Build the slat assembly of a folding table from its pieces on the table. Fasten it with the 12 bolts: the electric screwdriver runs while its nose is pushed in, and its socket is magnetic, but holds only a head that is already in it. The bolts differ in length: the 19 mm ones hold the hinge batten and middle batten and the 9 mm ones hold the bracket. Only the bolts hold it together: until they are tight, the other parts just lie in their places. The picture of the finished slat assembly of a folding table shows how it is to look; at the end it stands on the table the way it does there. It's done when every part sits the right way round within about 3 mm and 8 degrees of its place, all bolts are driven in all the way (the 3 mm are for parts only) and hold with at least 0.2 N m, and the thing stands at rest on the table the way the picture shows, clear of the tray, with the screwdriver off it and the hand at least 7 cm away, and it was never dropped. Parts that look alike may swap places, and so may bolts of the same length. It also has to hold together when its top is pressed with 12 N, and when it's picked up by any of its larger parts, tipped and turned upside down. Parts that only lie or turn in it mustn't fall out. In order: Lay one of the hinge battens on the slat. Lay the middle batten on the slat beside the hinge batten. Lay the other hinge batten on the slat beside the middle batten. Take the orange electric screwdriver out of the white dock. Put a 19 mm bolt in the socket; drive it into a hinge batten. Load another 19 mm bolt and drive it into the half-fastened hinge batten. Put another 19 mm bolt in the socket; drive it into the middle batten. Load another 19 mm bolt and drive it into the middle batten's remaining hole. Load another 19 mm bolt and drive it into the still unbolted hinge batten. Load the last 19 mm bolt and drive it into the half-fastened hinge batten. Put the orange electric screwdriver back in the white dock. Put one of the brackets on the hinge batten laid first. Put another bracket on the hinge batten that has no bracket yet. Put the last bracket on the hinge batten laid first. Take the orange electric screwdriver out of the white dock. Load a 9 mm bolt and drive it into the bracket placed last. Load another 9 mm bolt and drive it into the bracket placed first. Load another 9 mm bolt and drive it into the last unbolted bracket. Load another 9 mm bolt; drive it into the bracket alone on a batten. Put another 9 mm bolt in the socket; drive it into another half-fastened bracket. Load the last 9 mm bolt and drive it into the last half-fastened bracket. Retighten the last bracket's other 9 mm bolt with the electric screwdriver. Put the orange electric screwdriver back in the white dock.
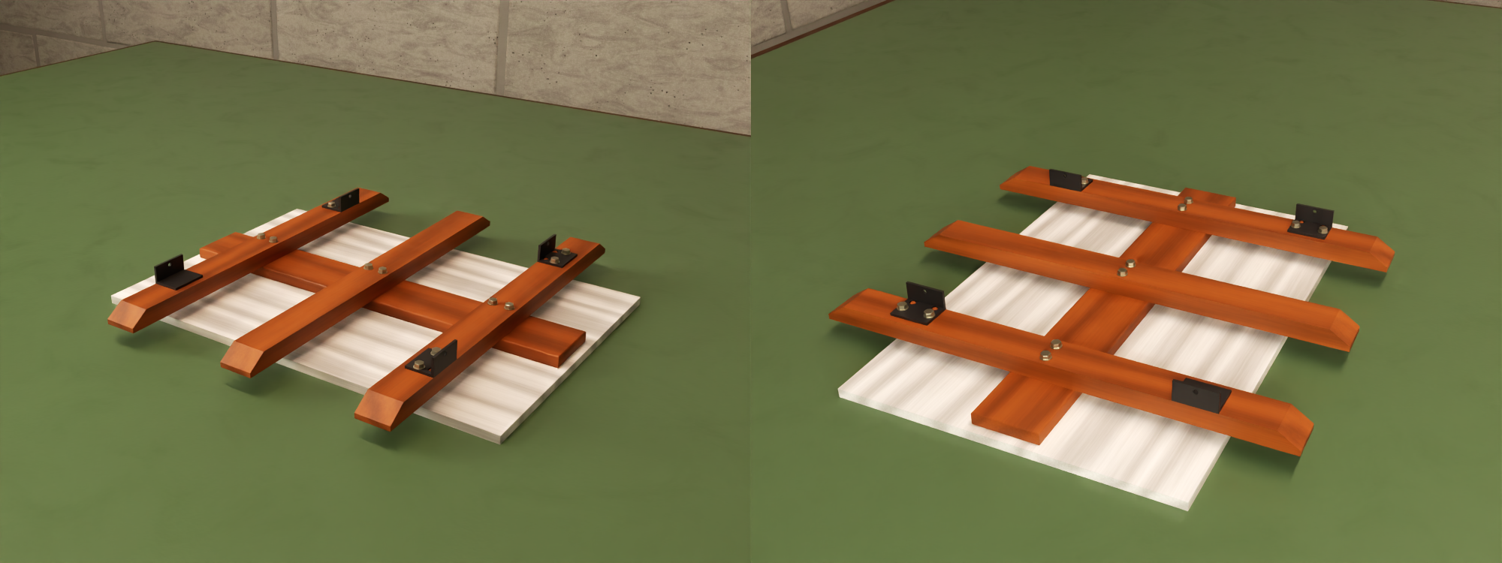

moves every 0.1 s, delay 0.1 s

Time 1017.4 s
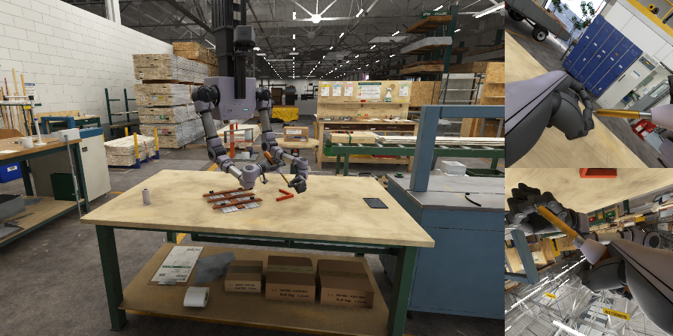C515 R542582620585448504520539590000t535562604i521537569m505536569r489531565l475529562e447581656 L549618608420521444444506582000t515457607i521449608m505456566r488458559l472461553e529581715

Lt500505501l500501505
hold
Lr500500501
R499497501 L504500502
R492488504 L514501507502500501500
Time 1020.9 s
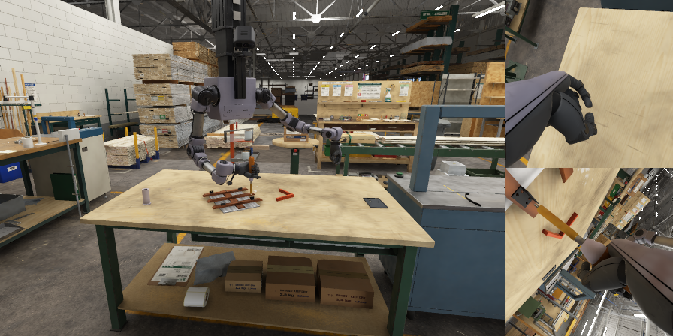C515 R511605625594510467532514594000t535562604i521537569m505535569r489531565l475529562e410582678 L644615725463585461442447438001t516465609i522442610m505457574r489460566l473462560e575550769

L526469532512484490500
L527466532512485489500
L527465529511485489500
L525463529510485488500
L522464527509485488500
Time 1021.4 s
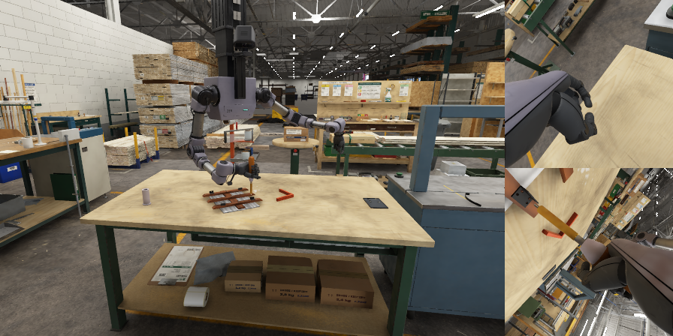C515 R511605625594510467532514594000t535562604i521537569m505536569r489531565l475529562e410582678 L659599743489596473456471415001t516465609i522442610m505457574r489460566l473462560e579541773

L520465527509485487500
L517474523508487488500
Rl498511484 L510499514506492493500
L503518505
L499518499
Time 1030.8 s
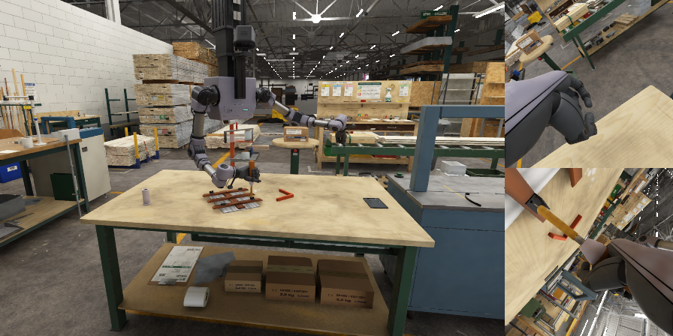C515 R512610624594510467532514594000t535562604i521537569m505536569r489531565l475529562e412583677 L669591756512598488474491404001t516465609i522442610m505457574r489460566l473462560e581541771

R501504500i501510488
R501505500i501510488
R501504500i501510488
R500503500i501510488
R500503500i501510488
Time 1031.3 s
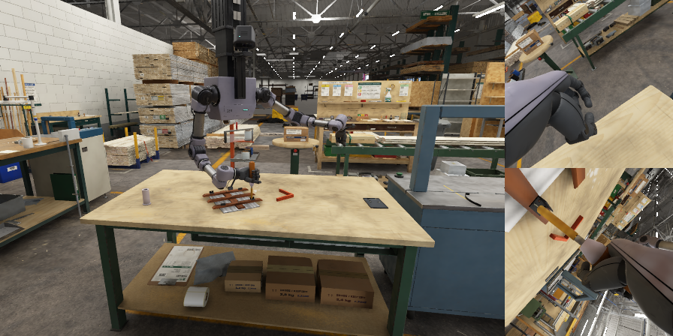C515 R512612625594510467532514594000t535562604i521537569m505536569r489531565l475529562e413583677 L669591756512598488474491404001t516465609i522442610m505457574r489460566l473462560e581541771

R500498500i501510488
Ri501510488
Rm501510489
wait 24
Rl498510483
hold
hold
hold
hold
hold
hold
hold
hold
hold
hold
hold
hold
hold
hold
hold
R500500499
hold
hold
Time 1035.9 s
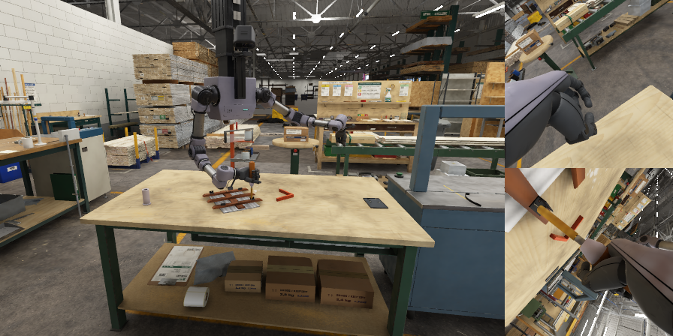C515 R512612624594510466532514594000t535562604i521537569m505536569r489531565l475529562e413583677 L669591756512598488474491404001t516465609i522442610m505457574r489460566l473462560e581541771

R500501500
hold
R501501500
R501500501
hold
R500500501
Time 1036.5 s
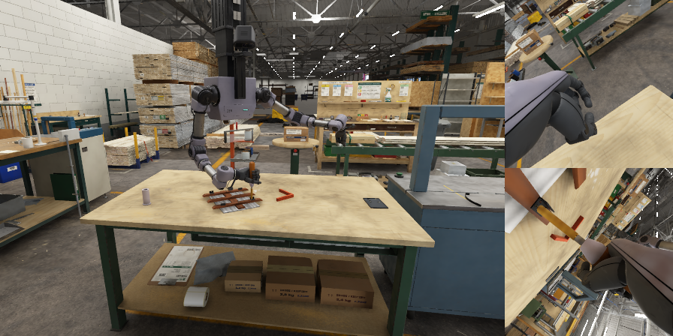C515 R512613625594510466532514594000t535562604i521537569m505536569r489531565l475529562e413583677 L669591756512598488474491404001t516465609i522442610m505457574r489460566l473462560e581541771

R499501500
hold
R500501499
R501501498
hold
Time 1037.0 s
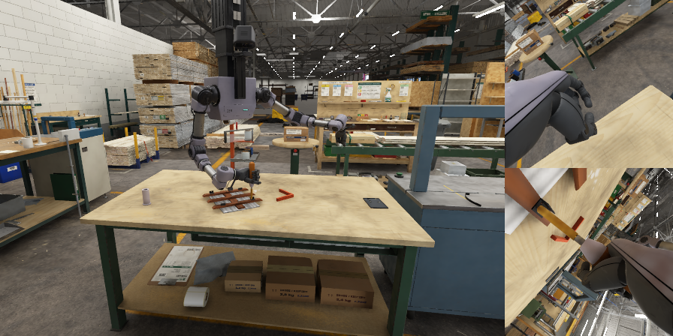C515 R512613625594510467532514594000t535562604i521537569m505536569r489531565l475529562e413583677 L669591756512598488474491404001t516465609i522442610m505457574r489460566l473462560e581541771

R501501499
hold
R500500500
hold
Rm501510488
R500500500500500500500
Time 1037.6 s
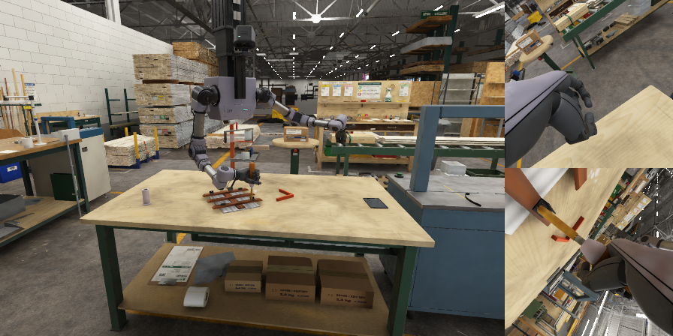C515 R512614624594511466532514594000t535562604i521537569m505536569r489531565l475529562e413583676 L669591756512598488474491404001t516465609i522442610m505457574r489460566l473462560e581541771

Rl498511484
Rl498511484
hold
hold
Rm501510489
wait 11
Ri501510489
hold
hold
hold
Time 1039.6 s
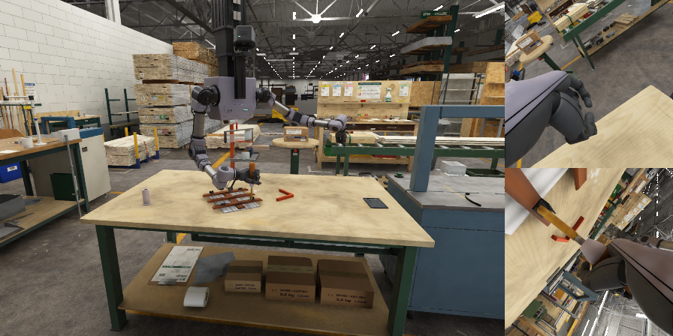C515 R512614624594511466532514594000t535562604i521537569m505535569r489531565l475529562e413583676 L669591756512598488474491404001t516465609i522442610m505457574r489460566l473462560e581541771

hold
hold
hold
Rm501510490
hold
Ri501510488
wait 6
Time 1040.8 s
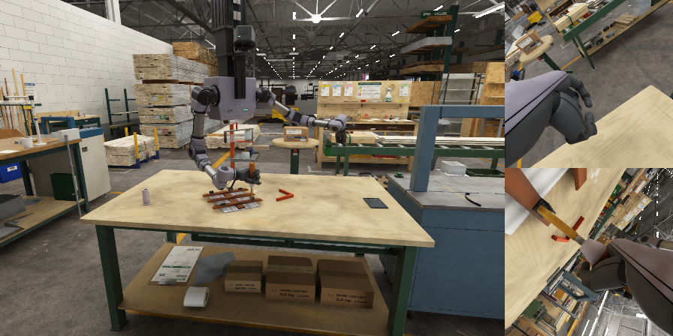C515 R512614624594511466532514594000t535562604i521537569m505536569r489531565l475529562e413583676 L669591756512598488474491404001t516465609i522442610m505457574r489460566l473462560e581541771

hold
hold
hold
hold
Rm501510489
hold
hold
hold
hold
Ri501509488
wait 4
R500501500
R500502500
R500503500
R500503500
R500503501
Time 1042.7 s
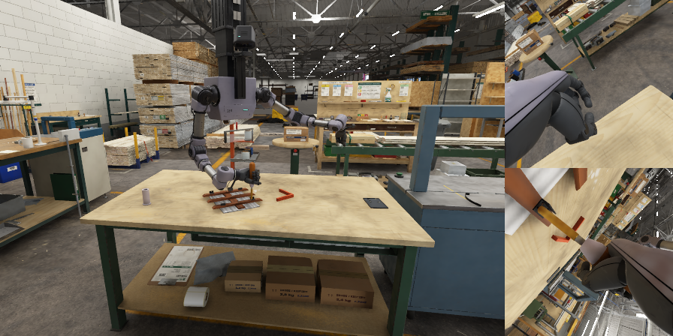C515 R512614624593511466532514594000t535562604i521537569m505536569r489531565l475529562e413583676 L669591756512598488474491404001t516465609i522442610m505457574r489460566l473462560e581540771

hold
R499503501
Rm501510489
R499503500m501510489
Rm501510489
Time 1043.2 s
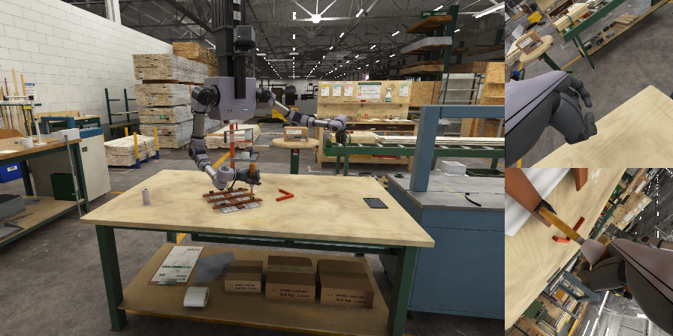C515 R512614624593512466532514594000t535562604i521537569m505536569r489531565l475529562e413583676 L669591756512598488474491404001t516465609i522442610m505457574r489460566l473462560e581541771

R499503501m501510489
R500503501m501510489
Rm501510489
R499503501m501510489
Rm501510489l498510483
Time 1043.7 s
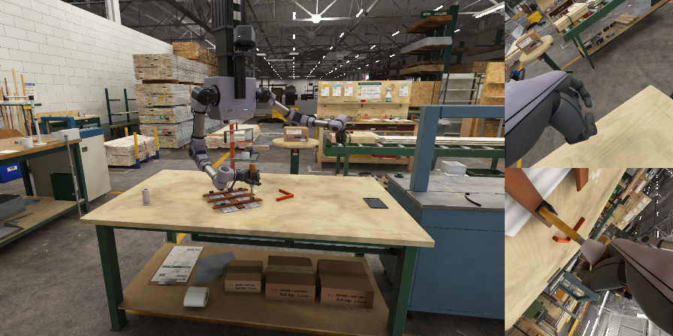C515 R512615624593512466532514594000t535562604i521537569m505536569r489531565l475529562e413583676 L669591756512598488474491404001t516465609i522442610m505457574r489460566l473462560e581541771

R499503501m501510489
Rm501510489
R499503501i501509487m501510489
Rm501510489
R499503500m501510489
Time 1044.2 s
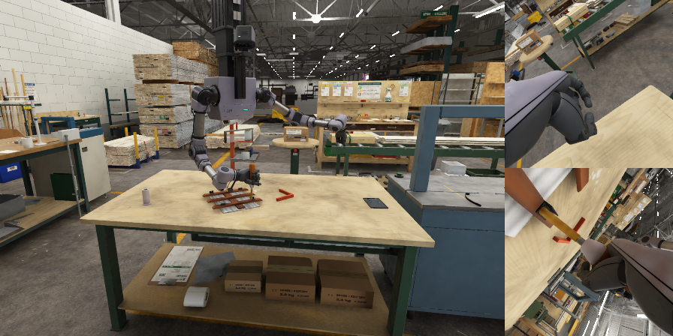C515 R512615624593512466532514594000t535562604i521537569m505536569r489531565l475529562e413583676 L669591756512598488474491404001t516465609i522442610m505457574r489460566l473462560e581541771

Rm501510489
R499503501m501510489
Rm501510489
R499503501m501510489
Rm501510489
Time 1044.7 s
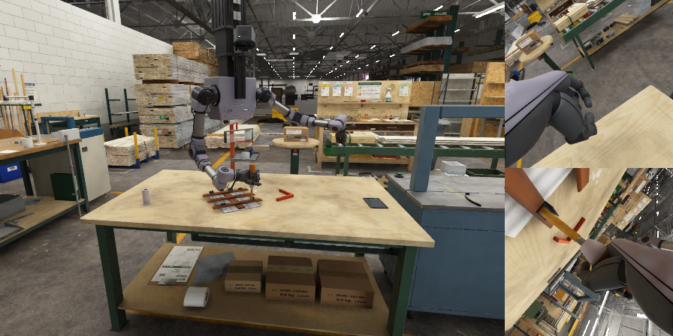C515 R512615624593512466532514594000t535562604i521537568m505535569r489531565l475529562e413583676 L669591755512598488474491404001t516465609i522442610m505457574r489460566l473462560e581541771

R499503501m501510489
Rm501510489
R499503501m501510489
Rm501510489
R499504500m501510489
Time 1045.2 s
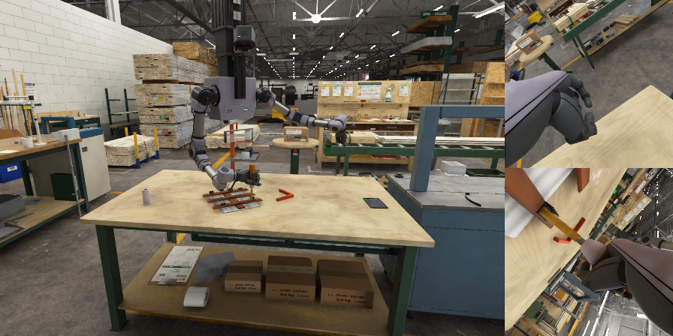C515 R512616624593512466532514594000t535562604i521537569m505535569r489531565l475529562e413583676 L669591756512598488474491404001t516465609i522442610m505457574r489460566l473462560e581541771

Ri501509488m501510489
R500503501m501510489r499511488
R500503501m501510489r499511488
Rm501510489
Rm501510489
